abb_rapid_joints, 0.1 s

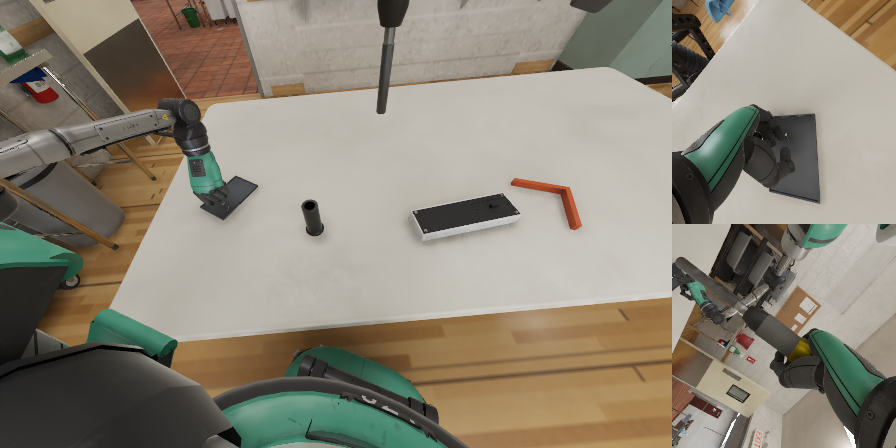R joints 92 28 -50 104 -63 47 70, 447 124 512, 56 82 -8, -83 56 -7, 0, tips 35 61 104, 20 35 71, 6 35 71, -9 30 66, -21 29 64. L joints 86 77 -91 81 -85 89 24, 438 514 37, 35 13 -93, 87 32 37, 4, tips 17 -33 106, 18 -61 108, 6 -44 74, -9 -40 66, -21 -39 59. Torso joints 211. Base. Head 20 46. Camera 144 28 489, 53 24 -82, 34 -94 -6
T_ROB_R: MoveAbsJ [92.3,27.6,-49.8,104.0,-63.0,46.5,70.1], vmax, fine, tool0;
T_ROB_R: g_MoveTo 0.0;
T_ROB_R: Set_thumb [35.1,60.9,104.1];
T_ROB_R: Set_index [19.8,35.1,71.2];
T_ROB_R: Set_middle [5.6,34.6,70.8];
T_ROB_R: Set_ring [-9.0,30.4,65.9];
T_ROB_R: Set_little [-21.1,29.4,63.7];
T_ROB_L: MoveAbsJ [85.8,77.2,-91.5,81.0,-84.7,88.7,23.5], vmax, fine, tool0;
T_ROB_L: g_MoveTo 4.0;
T_ROB_L: Set_thumb [17.5,-33.3,106.3];
T_ROB_L: Set_index [18.0,-60.9,107.9];
T_ROB_L: Set_middle [6.1,-43.6,74.2];
T_ROB_L: Set_ring [-9.5,-40.2,65.7];
T_ROB_L: Set_little [-20.9,-39.2,59.1];
Set_torso [211.2];
Set_base [0.0,0.0,0.0];
Set_head [20.0,46.1];

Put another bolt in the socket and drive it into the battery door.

T_ROB_R: MoveAbsJ [92.5,27.5,-49.8,103.8,-62.9,46.7,70.4], vmax, fine, tool0;
T_ROB_R: Set_thumb [34.2,63.7,102.7];
T_ROB_R: Set_index [21.3,44.1,57.2];
T_ROB_R: Set_middle [4.8,44.6,53.9];
T_ROB_R: Set_ring [-10.1,42.4,52.0];
T_ROB_R: Set_little [-22.1,38.4,46.7];
T_ROB_L: MoveAbsJ [84.8,77.5,-90.5,79.1,-80.2,87.2,29.6], vmax, fine, tool0;
T_ROB_L: g_MoveTo 4.5;
T_ROB_L: Set_thumb [17.5,-32.8,106.3];
T_ROB_L: Set_index [18.1,-60.2,107.8];
T_ROB_L: Set_middle [5.7,-43.8,73.7];
T_ROB_L: Set_little [-21.6,-39.3,58.6];
Set_base [0.0,-0.1,0.0];
Set_head [19.9,46.1];
